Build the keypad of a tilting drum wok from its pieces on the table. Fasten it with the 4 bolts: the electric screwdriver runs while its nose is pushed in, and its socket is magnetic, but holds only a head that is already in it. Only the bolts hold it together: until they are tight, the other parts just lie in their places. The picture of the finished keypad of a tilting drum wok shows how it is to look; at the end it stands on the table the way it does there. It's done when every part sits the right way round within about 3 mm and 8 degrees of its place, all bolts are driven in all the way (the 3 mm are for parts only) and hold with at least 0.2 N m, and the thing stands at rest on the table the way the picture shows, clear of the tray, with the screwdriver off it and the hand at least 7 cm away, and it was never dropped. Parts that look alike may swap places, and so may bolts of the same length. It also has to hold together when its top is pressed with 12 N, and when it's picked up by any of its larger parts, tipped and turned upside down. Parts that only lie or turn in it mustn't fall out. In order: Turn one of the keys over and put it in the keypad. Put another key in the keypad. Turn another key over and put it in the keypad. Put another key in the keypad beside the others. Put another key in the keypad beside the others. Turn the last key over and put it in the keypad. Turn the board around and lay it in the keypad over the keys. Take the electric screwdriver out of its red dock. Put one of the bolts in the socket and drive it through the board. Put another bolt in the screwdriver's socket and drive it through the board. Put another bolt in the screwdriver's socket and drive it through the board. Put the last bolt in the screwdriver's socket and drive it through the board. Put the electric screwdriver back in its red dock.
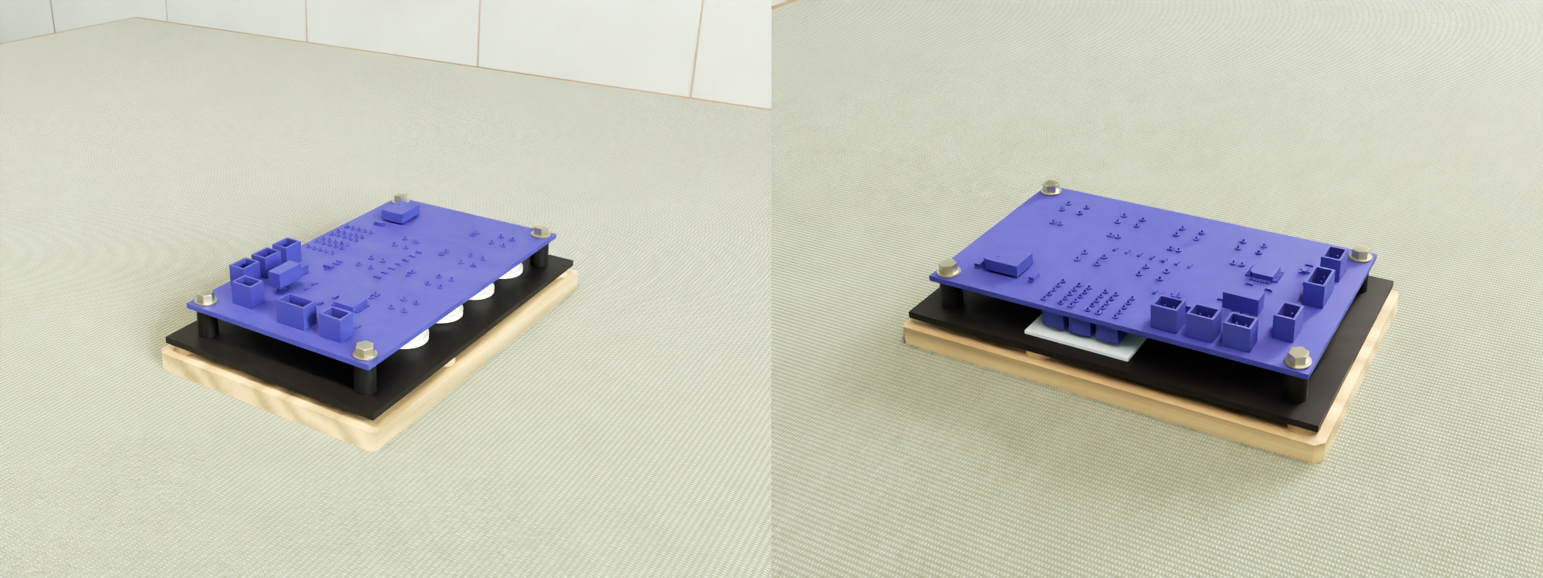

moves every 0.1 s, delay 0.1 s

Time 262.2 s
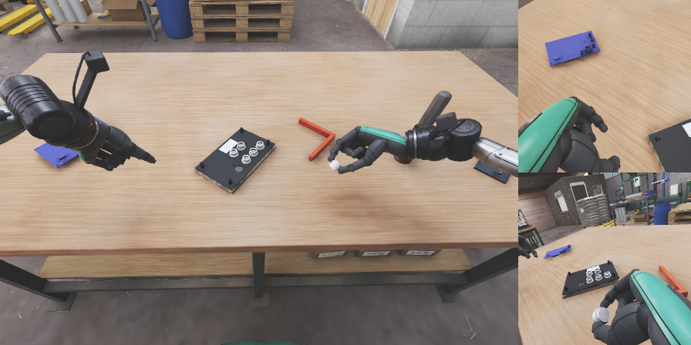C550 R540599341425559470456489589010t515530624i515565625m507544564r490542557l479541552e616555258 L437593340555582518577460450023t515480625i515427625m506457574r490460566l479461560e377550251 E499542

R448494504491502515500e480526513 L510498497495489484500
R447492505491502514500 L510498497495489485500
R446491505491502514500e473529512 L511498497496490485500
R446491506491502514500e469531512 L510499496496490484500
R447493507491502514500 L509499497495490484500
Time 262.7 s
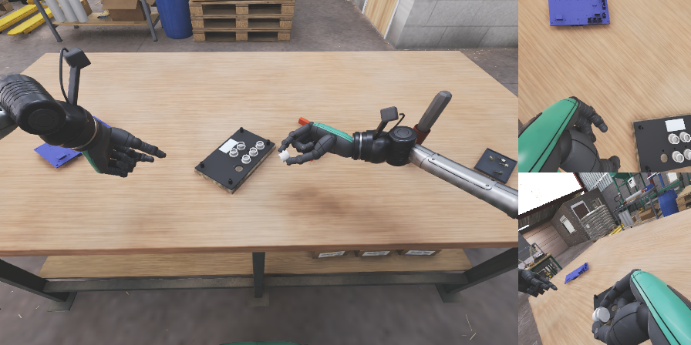C550 R512594343412531464460494592010t515530624i515565625m507544564r490542557l479541552e605567266 L443592339571566524570436469023t515480625i515427625m506457574r490460566l479461560e377551250 E499542

R448492508491502514500e462527511 L509498498495491484500
R453493506492501512500 L509498499495493483500
R459495503493501510500 L508499498495495482500
R471497501495501508500t501507499 L508500497495496481500
R483497501497501505500 L508499498496497481500
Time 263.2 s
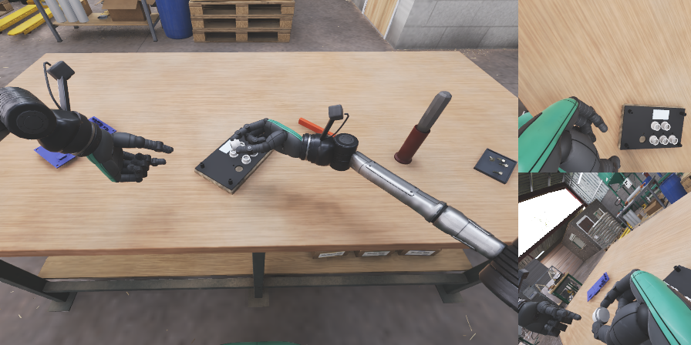C550 R486589346407505463463499593010t515530624i515565625m507544564r490542557l479541552e587580272 L449590338584544531550415486023t515480625i515427625m506457574r490460566l479461560e376551247 E499542

R493498501 L508499498496497482500
R499499500 L508500498496497482500
L508500499496497481500
L508500499495497481500
L512499500496498484500
